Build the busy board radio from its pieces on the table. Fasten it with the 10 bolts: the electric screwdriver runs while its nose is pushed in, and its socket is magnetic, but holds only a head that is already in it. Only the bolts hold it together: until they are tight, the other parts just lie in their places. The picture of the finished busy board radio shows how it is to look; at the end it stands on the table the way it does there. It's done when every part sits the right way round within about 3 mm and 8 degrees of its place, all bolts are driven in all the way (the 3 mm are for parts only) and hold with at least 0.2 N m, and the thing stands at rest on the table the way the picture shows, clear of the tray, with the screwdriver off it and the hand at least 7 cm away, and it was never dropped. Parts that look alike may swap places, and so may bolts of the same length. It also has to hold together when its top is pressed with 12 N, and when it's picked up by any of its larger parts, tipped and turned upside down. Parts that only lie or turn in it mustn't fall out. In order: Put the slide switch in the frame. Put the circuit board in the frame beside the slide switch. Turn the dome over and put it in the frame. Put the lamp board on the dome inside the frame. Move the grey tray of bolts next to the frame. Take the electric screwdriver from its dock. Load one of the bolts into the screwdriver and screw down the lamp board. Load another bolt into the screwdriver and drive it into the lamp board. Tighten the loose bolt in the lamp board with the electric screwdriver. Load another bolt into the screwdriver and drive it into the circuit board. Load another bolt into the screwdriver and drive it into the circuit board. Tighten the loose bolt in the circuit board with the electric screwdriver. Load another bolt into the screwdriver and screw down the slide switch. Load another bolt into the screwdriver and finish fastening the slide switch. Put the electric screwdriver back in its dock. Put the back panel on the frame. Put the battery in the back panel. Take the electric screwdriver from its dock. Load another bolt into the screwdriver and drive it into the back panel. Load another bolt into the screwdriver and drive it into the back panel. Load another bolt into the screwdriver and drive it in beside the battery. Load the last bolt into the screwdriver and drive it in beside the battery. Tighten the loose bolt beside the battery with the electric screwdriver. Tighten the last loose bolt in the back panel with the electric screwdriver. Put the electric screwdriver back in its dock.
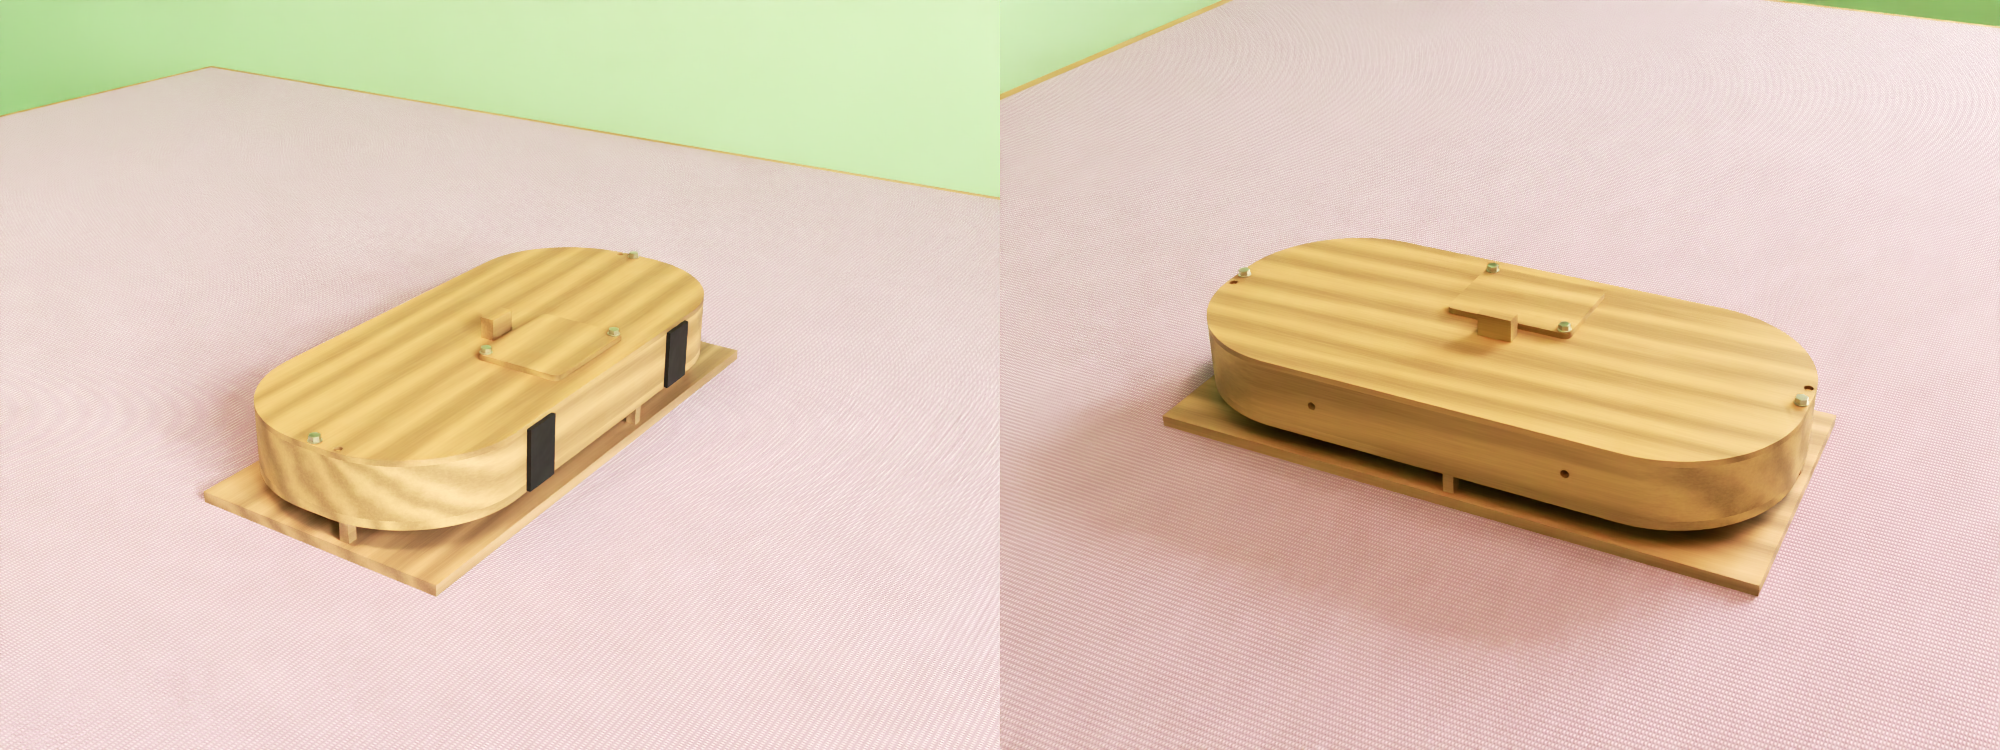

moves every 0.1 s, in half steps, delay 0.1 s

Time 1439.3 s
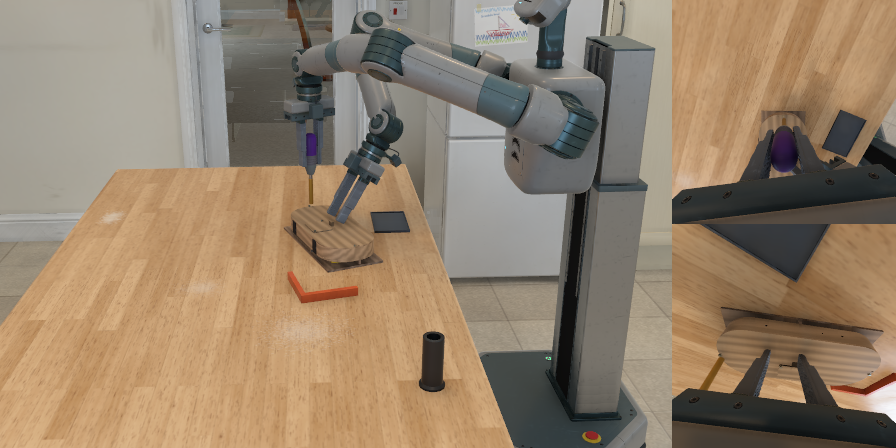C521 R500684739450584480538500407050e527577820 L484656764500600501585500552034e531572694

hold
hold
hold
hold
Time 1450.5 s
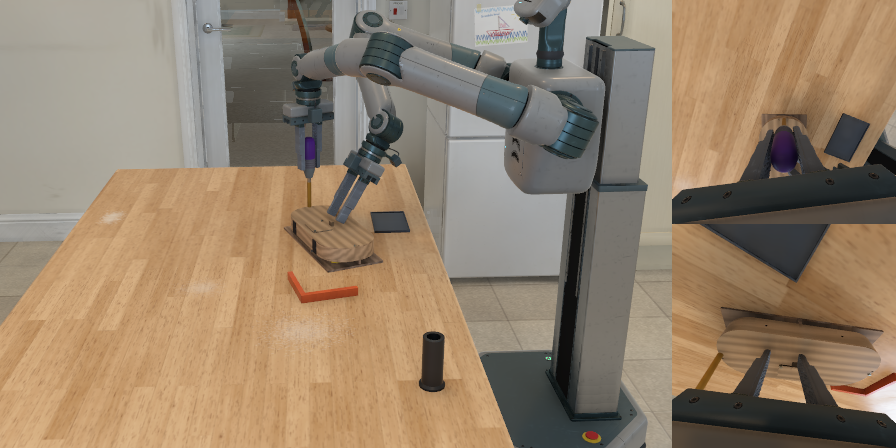C521 R500684739450584480538500407050e527577820 L483659765499600501585501552034e530574694

hold
hold
hold
hold
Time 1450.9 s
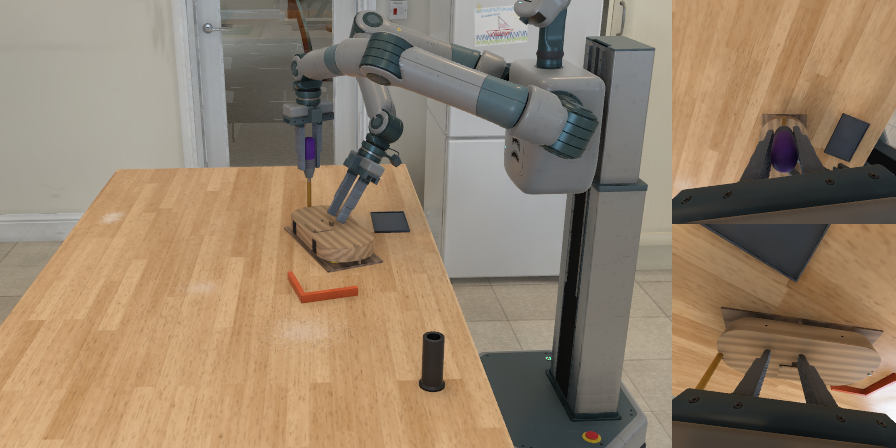C521 R500684739450584480538500407050e527577820 L483659765499600501585501552034e530574694

hold
hold
hold
hold
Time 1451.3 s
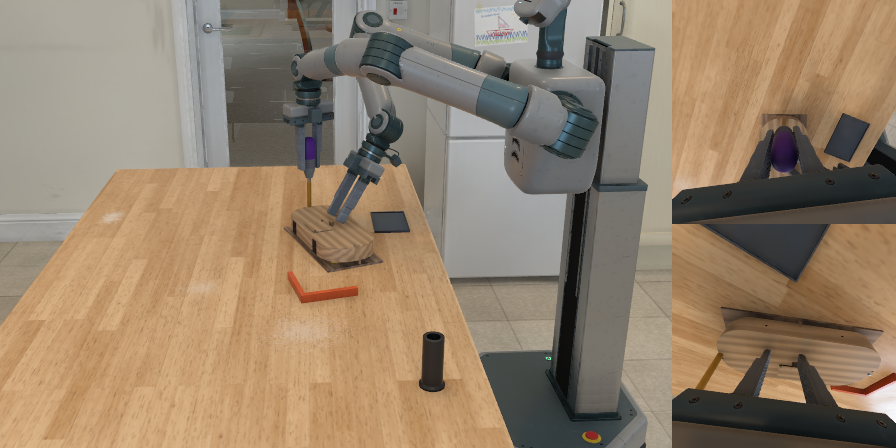C521 R500684739450584480538500407050e527577820 L483659765499600501585501552034e530574694

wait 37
L504494498
L504490498
L505478499
R503498499 L505464499
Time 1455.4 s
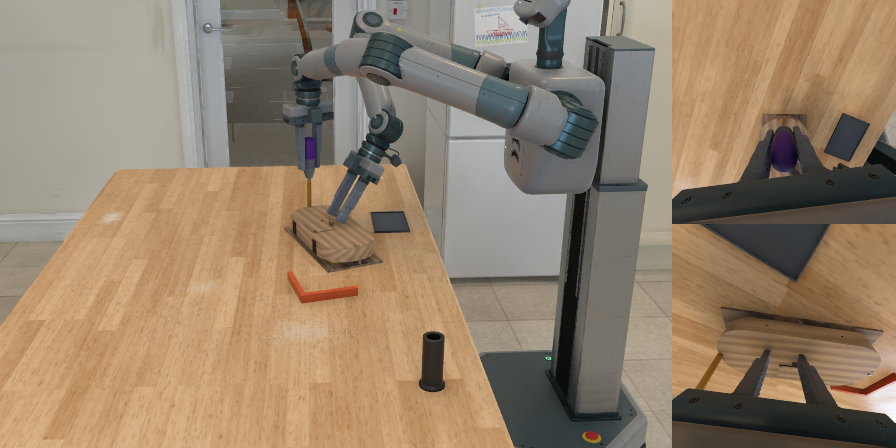C521 R500684739450584480538500407050e527577820 L483659765499600501585500552034e530574695

R503494499 L506444497
R504486500 L505432496500502500500
R509468500 L507426483500504500500
R514452503 L511426469500508500500e514462476
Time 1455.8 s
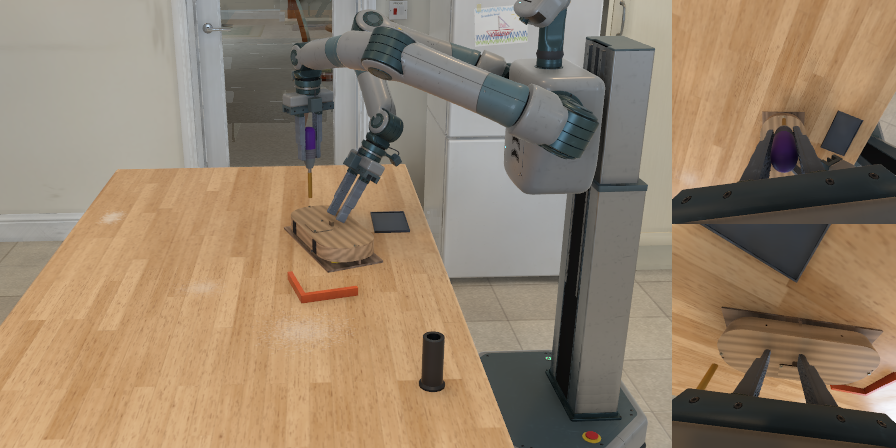C521 R500683739450584480538500407050e527576820 L483650765500600501585500552034e532571695

R523434508 L519438442500512500500
R532424513498502499500 L529452417500518500500
R537420528496510495500 L536470392500524500500
R538426542494520490503e545442551 L540482378500528500500
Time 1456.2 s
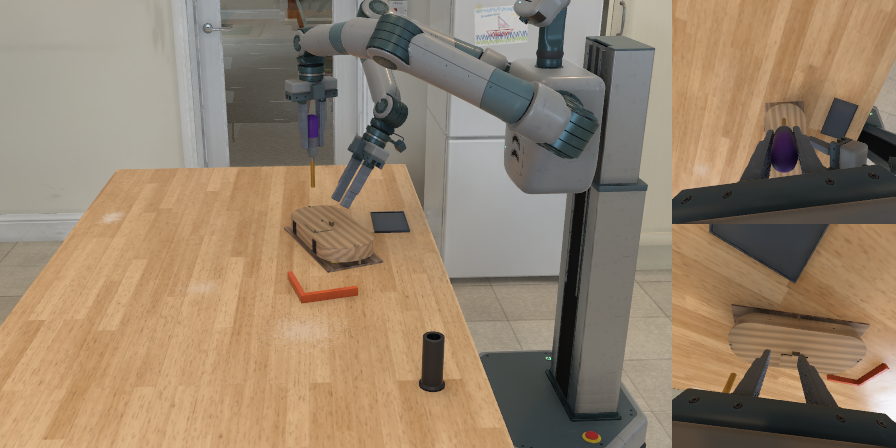C521 R504673741450584479537499407050e531569823 L486641755499600500589501545034e534564687

R538442570489534482500 L543490368501528498500e522484368
R538458595483546477503 L542492365499530497500
R537472618479560472500e555490621 L542492365499530497500
R538480632477568468500 L541494367498530499500
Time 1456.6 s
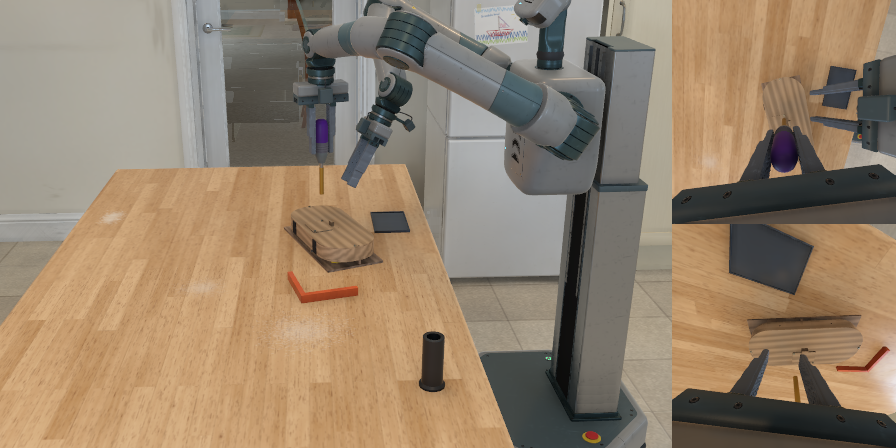C521 R510664752455588483518490402055e539561834 L492640734499600501595500530034e538560665

R536486638478572467500e570508632 L540496366498530499500
R538488639480574466505 L540496362498530499500
R539488637482576467500e576530626 L540498362498530499500
R540490636487578467500e575548623 L541500364499530497500
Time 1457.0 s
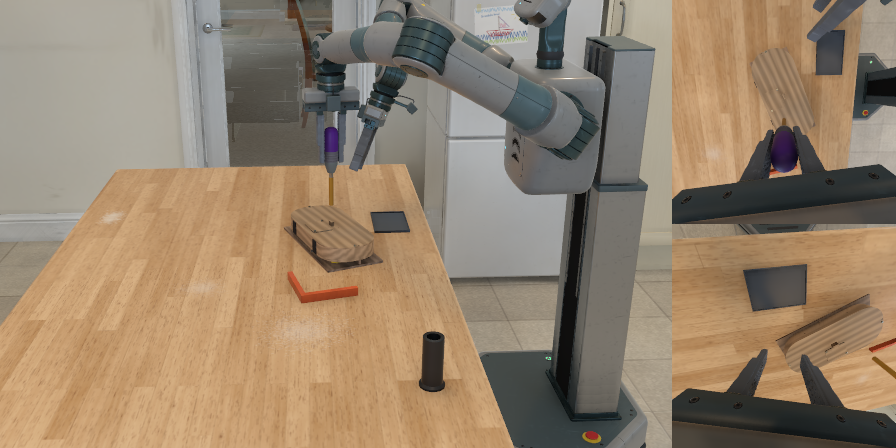C521 R515661775466593487475478406060e550562857 L498639712499600501599501513034e544560643

R539490637488578468500 L542498365501530498500e559524384
R538490639490580469505e582554607 L542494365500530500500
R538488639494580471500 L542492365498530499500
R540486640495582472500e582568590 L544492366498530499500
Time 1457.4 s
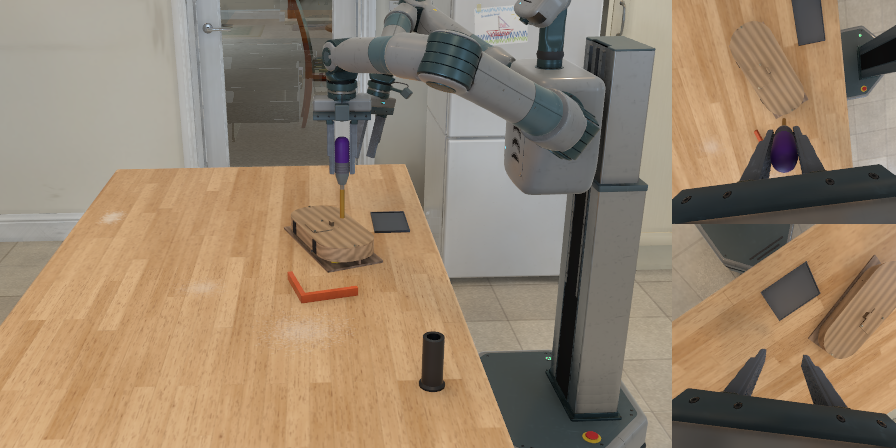C521 R521660797478597492434479428065e564569877 L505639690500600501600501496034e554563623

R538486639499582474500 L541492367498530499500
R535490637500580475505 L541492364498530499500e580538408
R531488628502576476500 L542494363498530499500
R529488615503568479500e554548542 L544496362498530499500
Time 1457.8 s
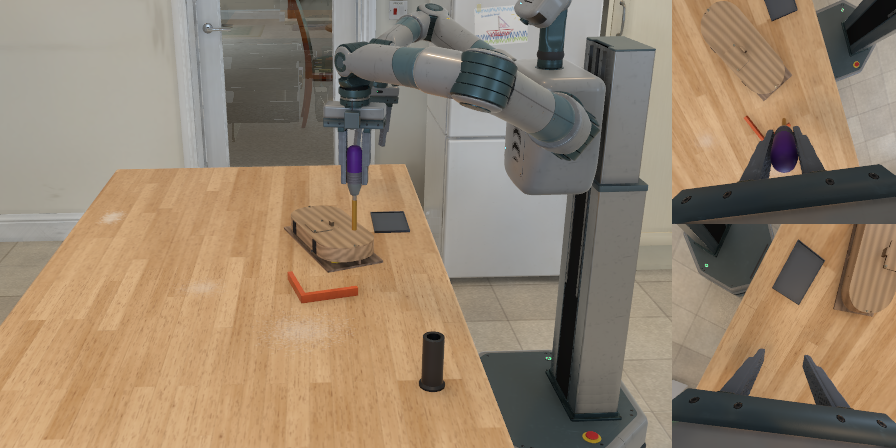C521 R527658819490599497407490466070e578579891 L511638668500600501598500479034e567569606

R524488592505554482500 L543496364498530499500
R519492568505540487500 L541496364498530499500
R512496544504524493500 L541494367498530499500e583548439
L542494365498530499500
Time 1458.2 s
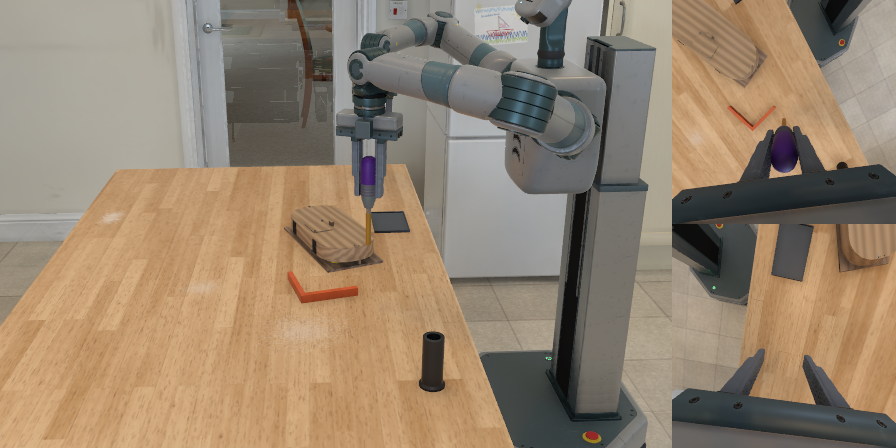C521 R530656834499600499400499495070e587586898 L518638646500600501593500462034e582577592

L542492365498530499500
L542492365498530499500e578548457
L540492366498530499500
L540494369498530499500
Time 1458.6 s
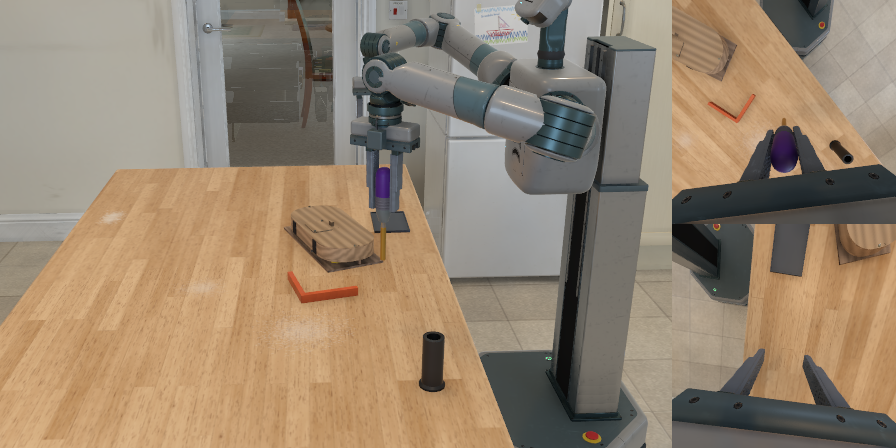C521 R531656836500600500400500498070e589587898 L524637624500600501585500447034e596586583

L541496367498530499500
L543494368498530499500
L542494365500528500500
L542496363498528499500
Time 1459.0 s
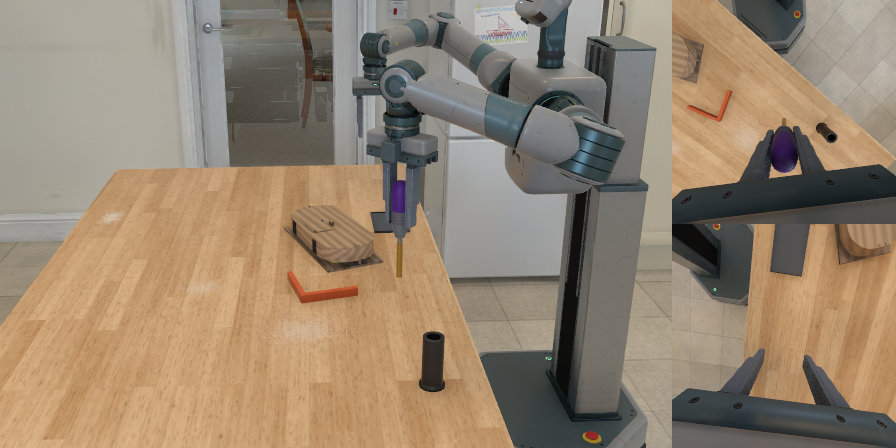C521 R531656836500600500400500498070e588587898 L531637602501600501574500433034e607594578

L542496363498530499500
L541494364498530499500
L540496373498528499500
L538502386498526499500
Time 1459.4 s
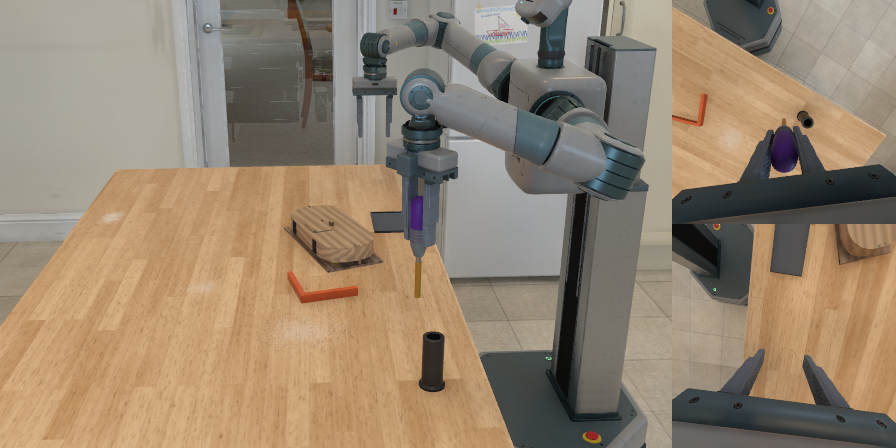C521 R531656835500600500400500498070e588587898 L537637580501600502562500422034e615601576

L531516409497520501500
L523530435497514501500
L514548460497508501500
L509562480
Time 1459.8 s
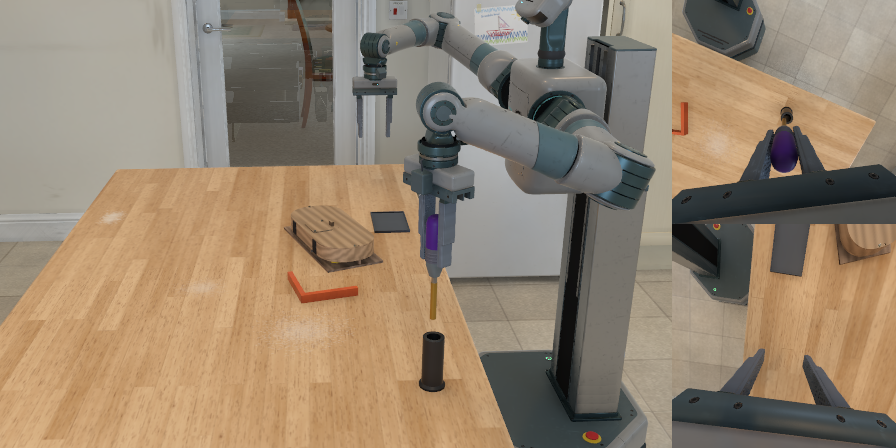C521 R531656835500600500400500498070e588587898 L542641565501600501553500415034e619604575

L505572491
L505576496500502500500
L504578498
L503578499
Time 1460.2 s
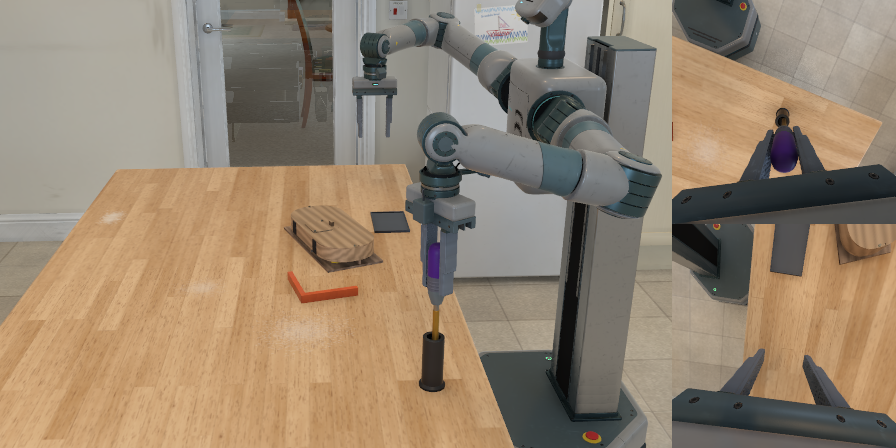C521 R531656835500600500400500498070e588587898 L542653563501600500552500415034e623608574

L503568502
L503556502
L502538504
L501524503
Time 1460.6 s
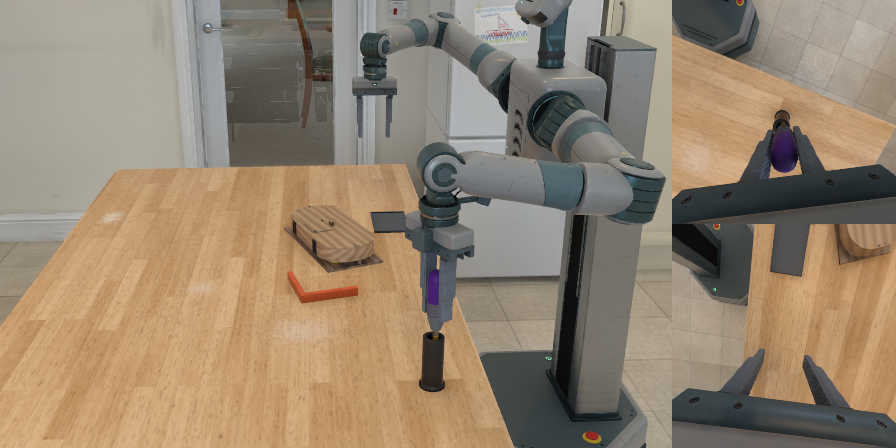C521 R531656835500600500400500498070e588587898 L543665563501600501552500414034e625611574

L501510503
hold
hold
hold
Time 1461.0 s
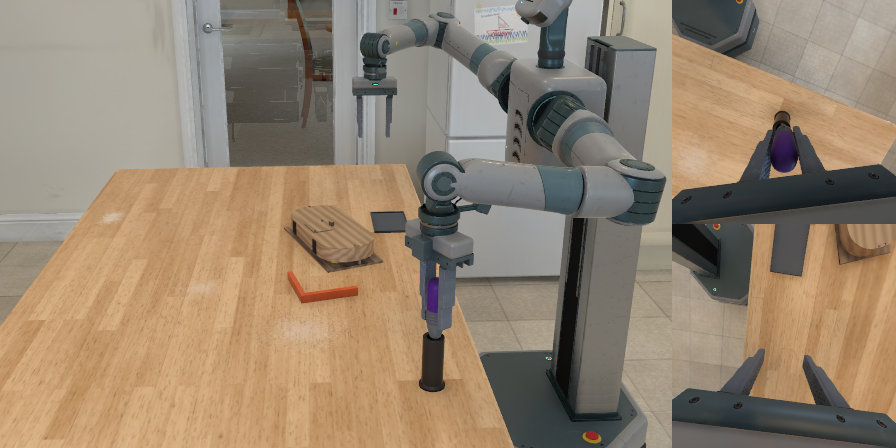C521 R531656835500600500400500498070e588587898 L542668563501600501552500414034e626612574

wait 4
L501498503
L501500503
L501504503
L501506503
L501506503
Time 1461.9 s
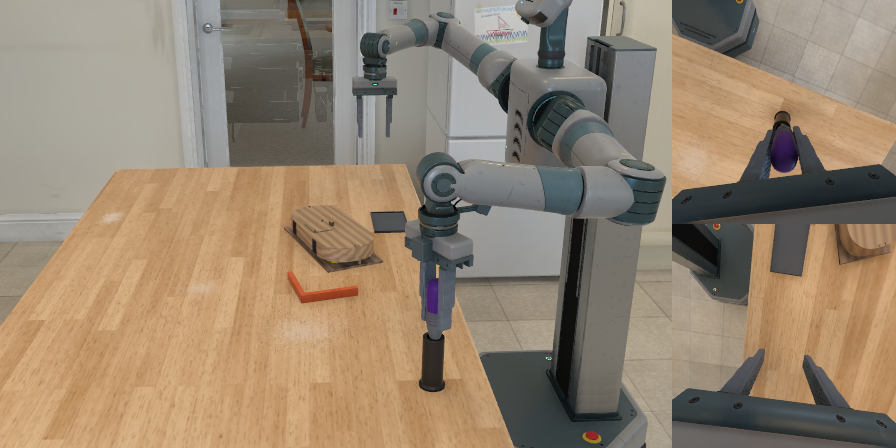C521 R531656835500600500400500498070e588587898 L542668563501600501552500414034e626612574

L502496501
hold
hold
L501496503
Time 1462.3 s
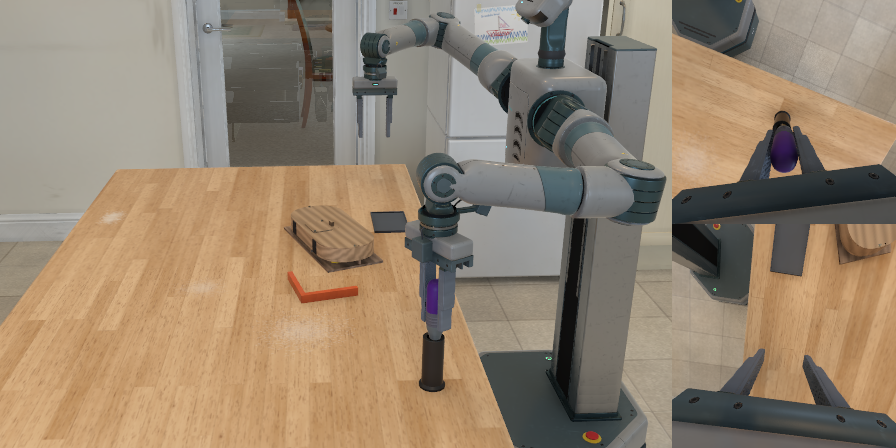C521 R531656836500600500400500498070e588587898 L542668563501600501552500414034e626612574

hold
hold
hold
hold
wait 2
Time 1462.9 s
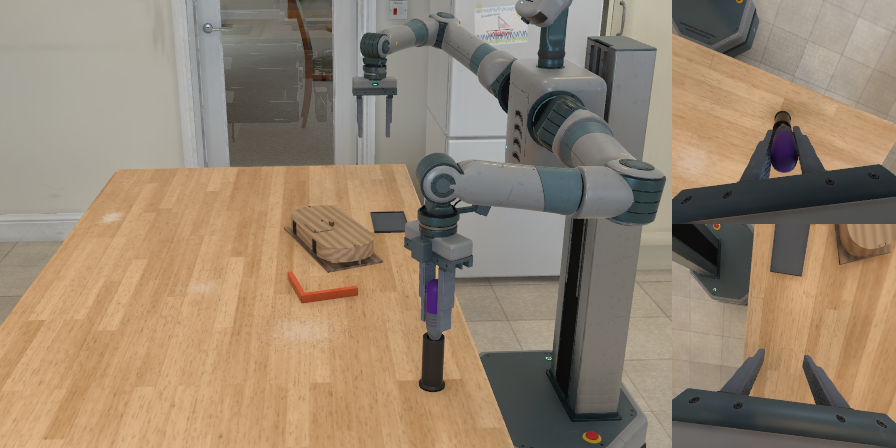C521 R531656835500600500400500498070e588587898 L542668563501600501552500414034e625612574

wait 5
L501496503
L499498502
hold
L498498499
L501498498
hold
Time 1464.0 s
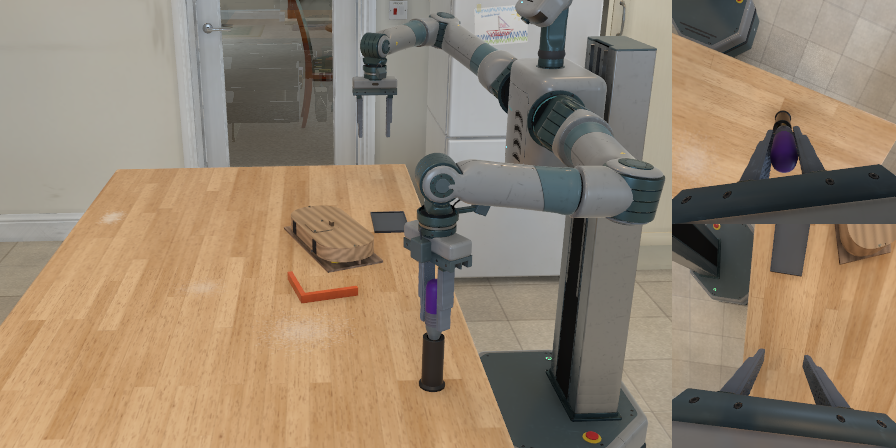C521 R531656836500600500400500498070e588587898 L542668563501600501552500414034e625611574

L505498499
L507498499
L508498502
L509498505
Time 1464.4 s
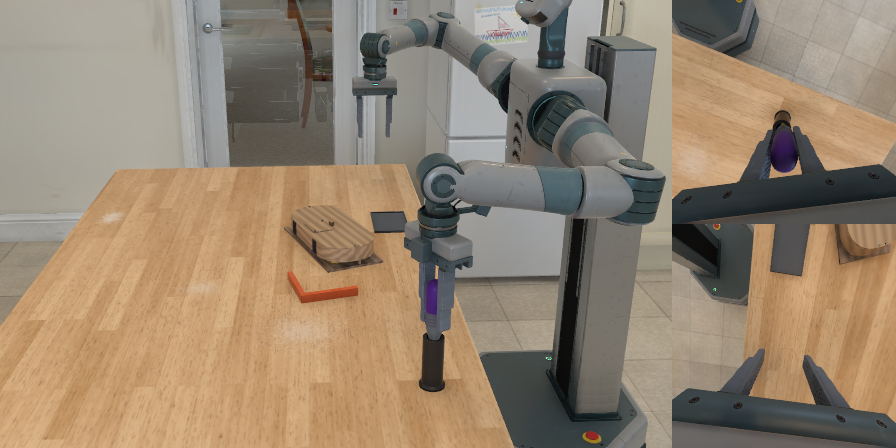C521 R531656836500600500400500498070e588587898 L542668563501600501552500414034e625612574

L506498506
L504498509
L500498509
L498498508
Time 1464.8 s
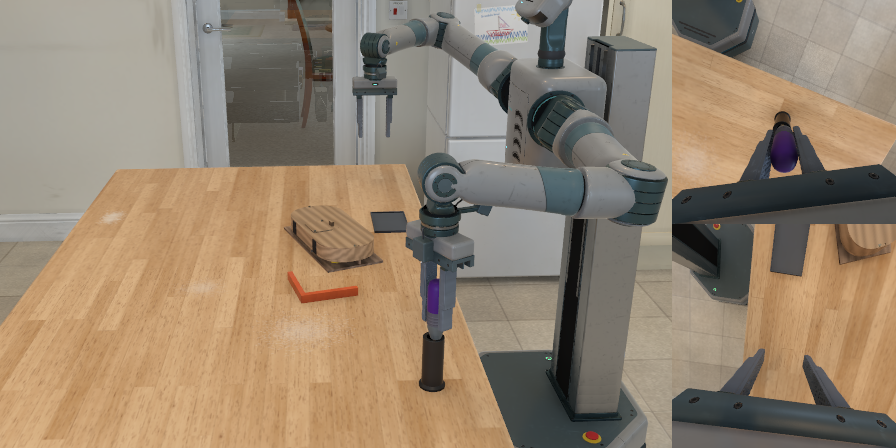C521 R531656835500600500400500498070e588587898 L543668563501600500552500414034e626612574

L495498504
L495496501
L497494498
L498494496
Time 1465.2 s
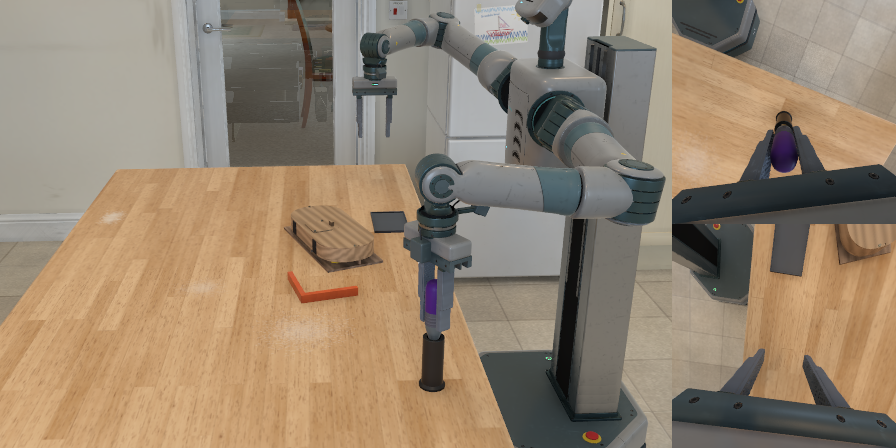C521 R531656835500600500400500498070e588587898 L542669564501600501552500414034e625612574

L499496495
L501496494
L504496493
L507496492
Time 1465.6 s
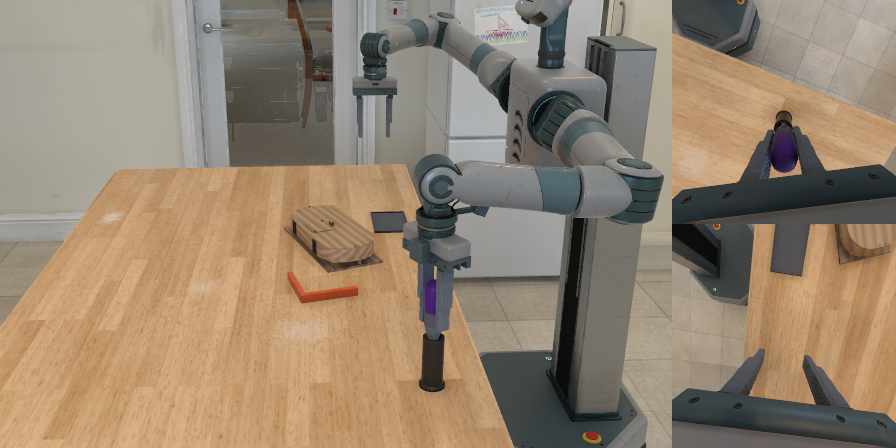C521 R531656836500600500400500498070e588587898 L542669563502600502551501414034e625611574

L508496493
L509498496
L510498499
L511498501
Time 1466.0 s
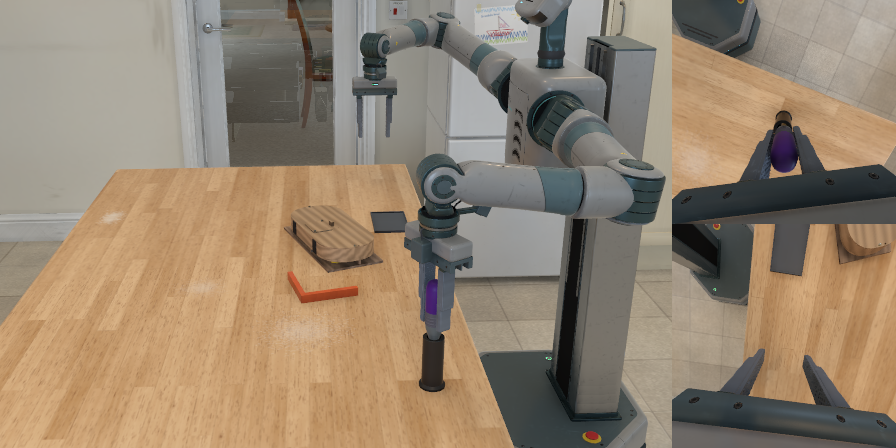C521 R531656836500600500400500498070e588587898 L542669563501600502551501414034e625612574

L509498505
L505498507
L502498508
L498498508
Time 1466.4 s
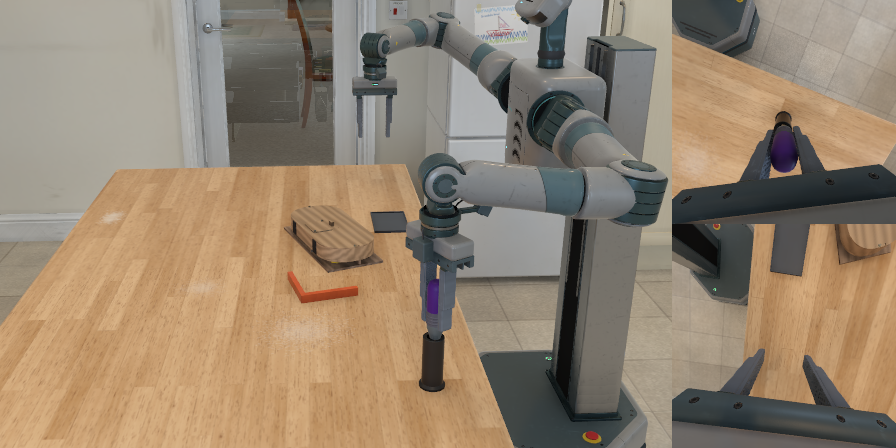C521 R531656835500600500400500498070e588587898 L543669564501600501552500414034e626612574

L495498504
L492496502
L497496498
L503496495
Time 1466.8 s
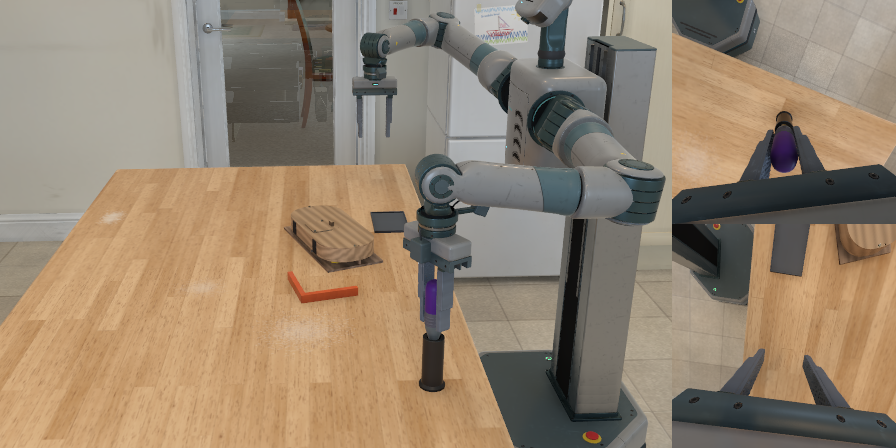C521 R531656835500600500400500498070e588587898 L542669564501600501552500414034e625611574

L506496494
hold
hold
hold
